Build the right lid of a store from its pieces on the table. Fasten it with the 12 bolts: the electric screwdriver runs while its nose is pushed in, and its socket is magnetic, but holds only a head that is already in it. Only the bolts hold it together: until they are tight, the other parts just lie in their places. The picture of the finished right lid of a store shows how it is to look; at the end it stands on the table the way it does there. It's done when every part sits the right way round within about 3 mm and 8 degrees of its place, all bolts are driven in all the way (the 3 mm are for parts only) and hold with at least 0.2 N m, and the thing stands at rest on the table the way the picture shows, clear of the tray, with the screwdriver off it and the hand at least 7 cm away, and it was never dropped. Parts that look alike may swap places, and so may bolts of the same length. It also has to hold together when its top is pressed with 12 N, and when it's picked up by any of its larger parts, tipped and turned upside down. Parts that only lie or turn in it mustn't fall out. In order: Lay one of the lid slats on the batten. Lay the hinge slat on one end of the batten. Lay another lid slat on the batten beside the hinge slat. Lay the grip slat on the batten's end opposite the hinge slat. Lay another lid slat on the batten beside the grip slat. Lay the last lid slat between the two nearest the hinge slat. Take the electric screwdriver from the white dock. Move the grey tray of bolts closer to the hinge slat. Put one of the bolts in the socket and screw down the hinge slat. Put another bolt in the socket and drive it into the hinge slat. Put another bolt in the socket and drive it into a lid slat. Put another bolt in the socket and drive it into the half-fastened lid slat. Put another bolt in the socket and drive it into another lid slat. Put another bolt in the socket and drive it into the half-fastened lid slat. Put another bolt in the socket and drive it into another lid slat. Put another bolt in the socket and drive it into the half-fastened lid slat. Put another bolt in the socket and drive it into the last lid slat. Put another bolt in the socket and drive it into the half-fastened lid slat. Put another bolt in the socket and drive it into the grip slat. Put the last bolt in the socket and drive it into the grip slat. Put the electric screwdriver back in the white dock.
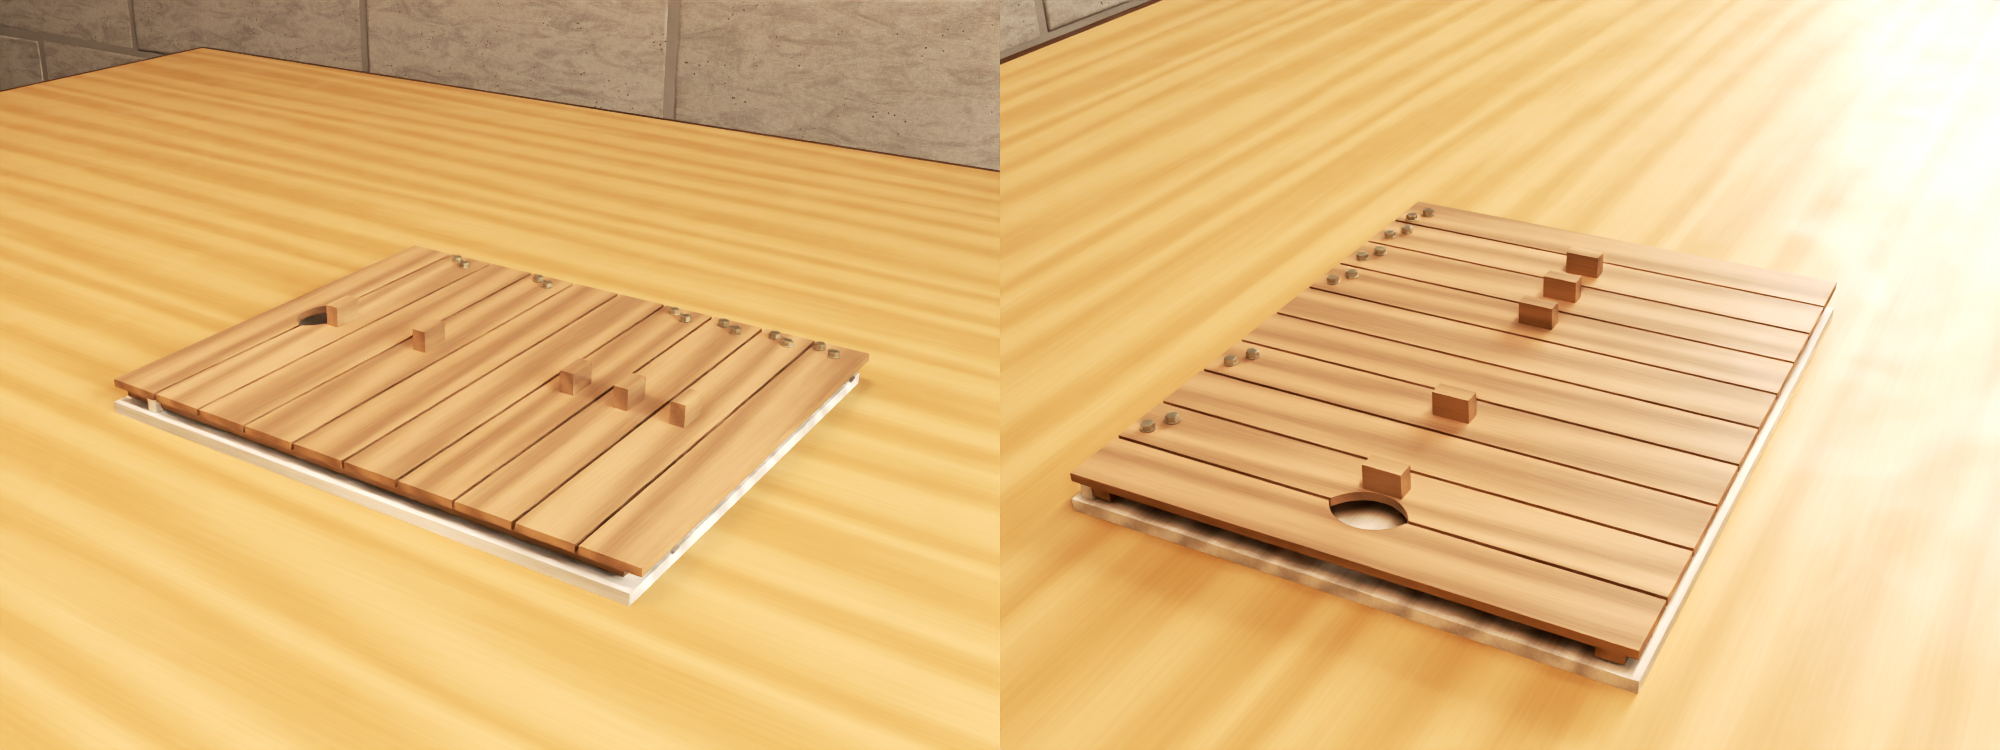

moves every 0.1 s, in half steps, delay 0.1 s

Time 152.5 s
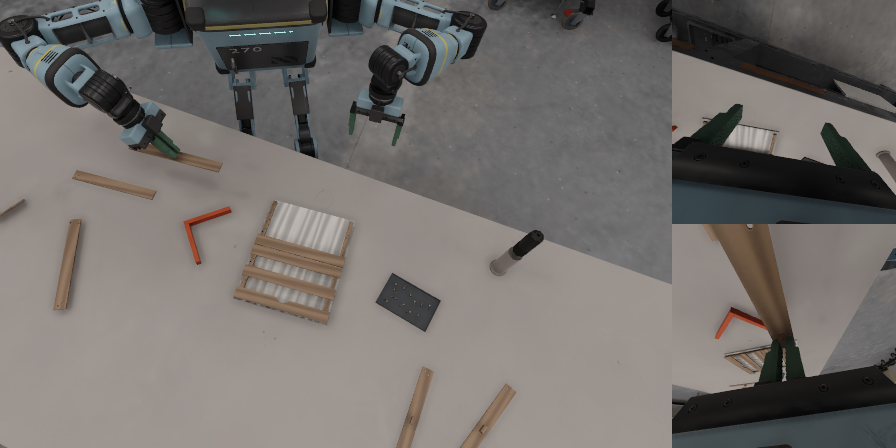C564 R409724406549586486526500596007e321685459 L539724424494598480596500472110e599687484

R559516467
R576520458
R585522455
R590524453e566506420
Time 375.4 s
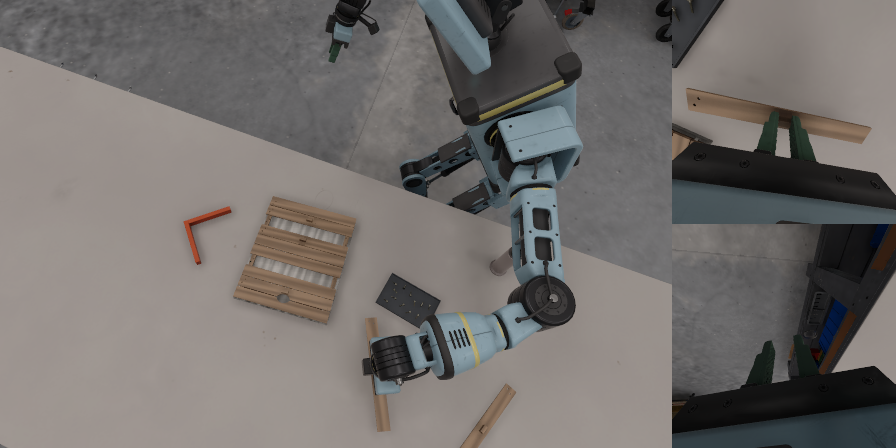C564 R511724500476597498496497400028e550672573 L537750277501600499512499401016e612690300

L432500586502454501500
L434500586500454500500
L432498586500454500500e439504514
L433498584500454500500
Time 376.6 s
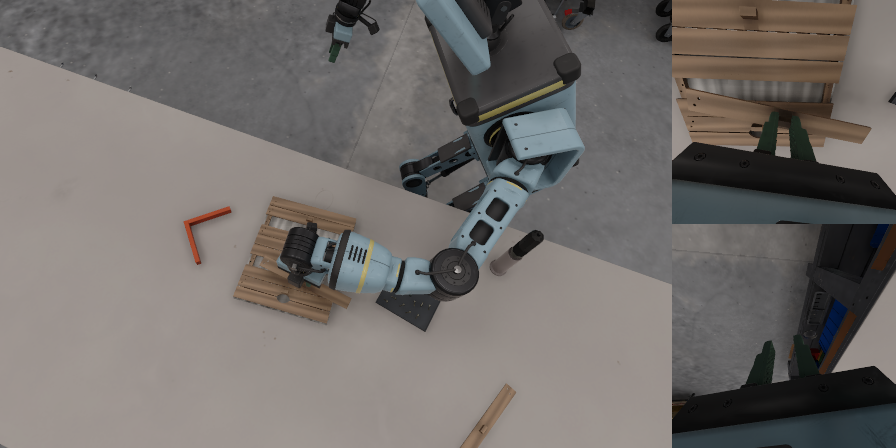C564 R511724500476597498496497400028e550672573 L493749331502600500591498459016e570695316

L468518539499478502500
L483528522501488503500
L493530508
L497526503
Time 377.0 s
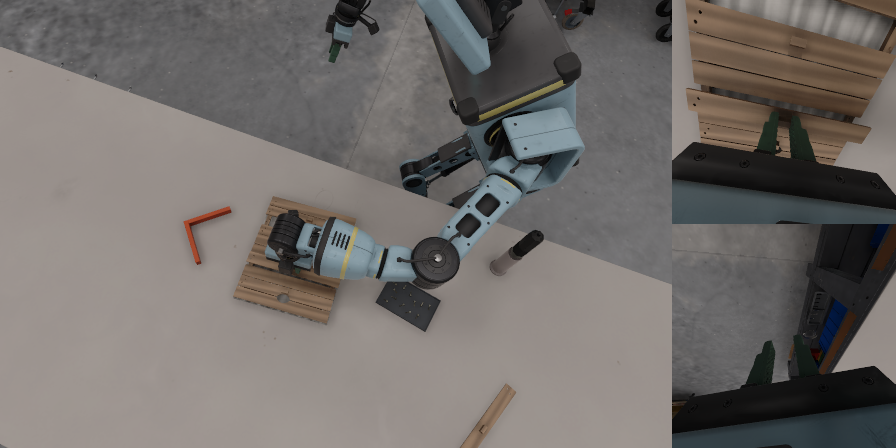C564 R511724500476597498496497400028e550672573 L487753339501600500596499473016e562697323

L499516502500500500500
hold
hold
hold
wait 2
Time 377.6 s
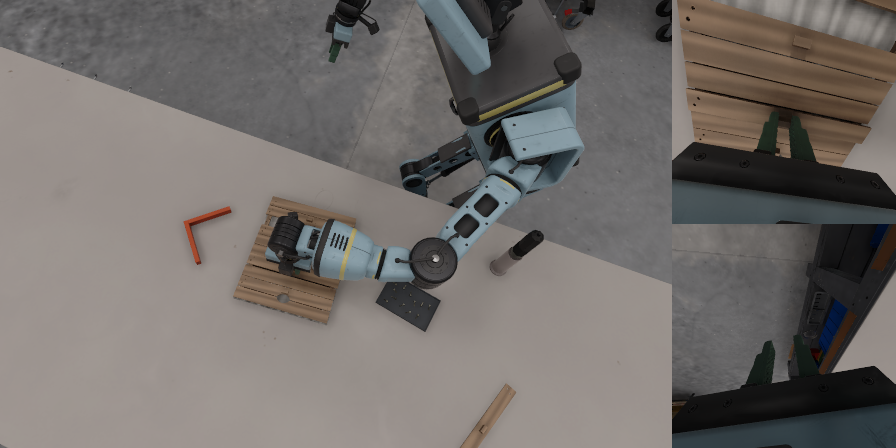C564 R511724500476597498496496400028e550672573 L487756339501600500596499473016e562698323

hold
hold
hold
hold
hold
hold
hold
L500502500
hold
L500500500
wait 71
L498502499
L496502500
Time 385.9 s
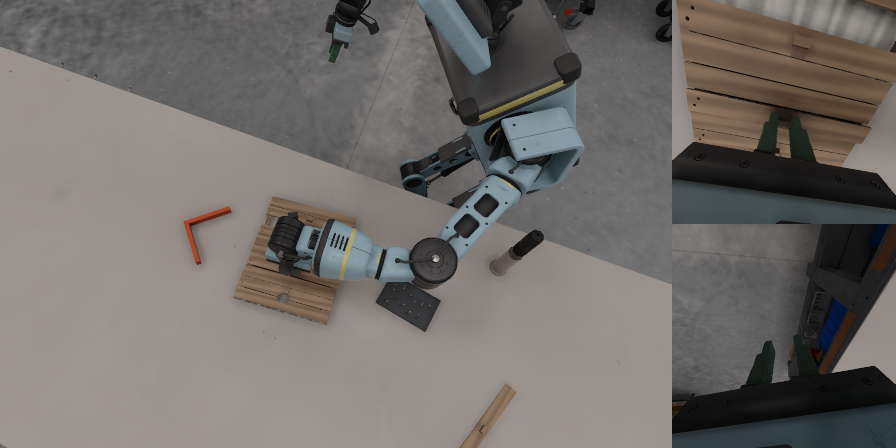C564 R511724500476597498496497400028e550672573 L487756339501600500596499473016e562698323

L497502501498498499500
L500502500
L500502500500500500500
L500504500
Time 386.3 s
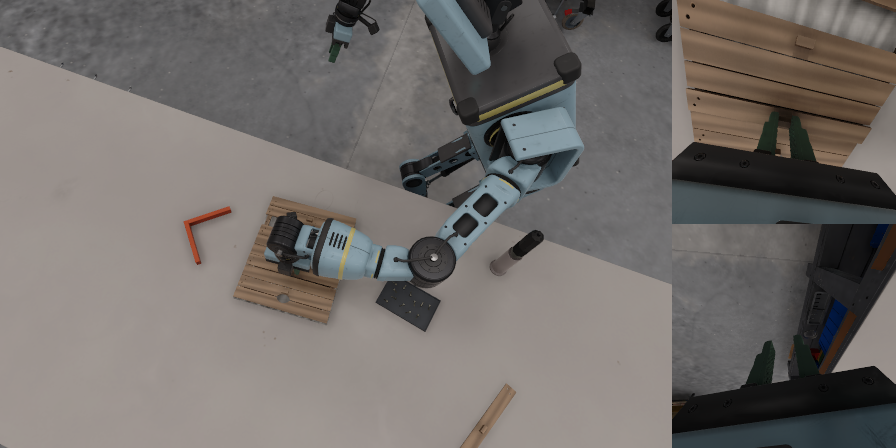C564 R511724500476597498496497400028e550672573 L486757339501600500596499474016e561699324

L500506500
L500506500
L500506500
hold
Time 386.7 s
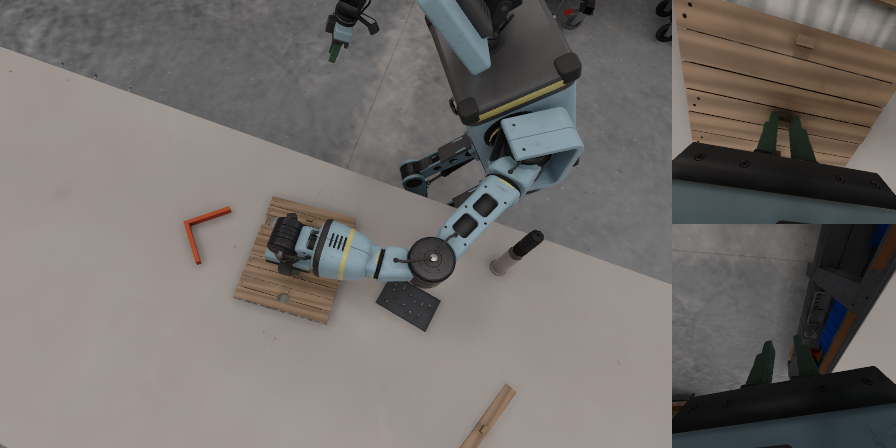C564 R511724500476597498496496400028e550672573 L486758339501600500596499473016e561699324

L500504500
hold
L500504500
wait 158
L500504500500500500517
hold
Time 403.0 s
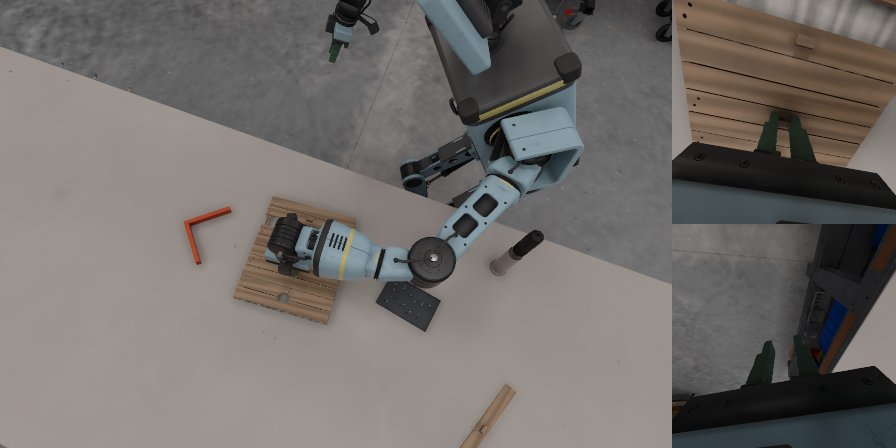C564 R511724500476597498496496400028e550672573 L486758339500600500596500473016e561699324

hold
hold
L500498500
L500488500
L503476497
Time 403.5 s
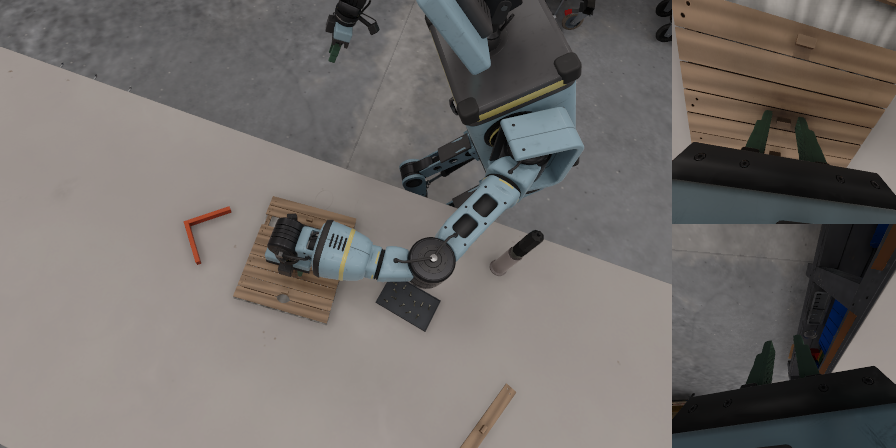C564 R511724500476597498496497400028e550672573 L486758339501600500596499473033e562699324

L513464488500502500500
L531462473500504500503e528476470
L555474454500506500500
L574490440500508500496
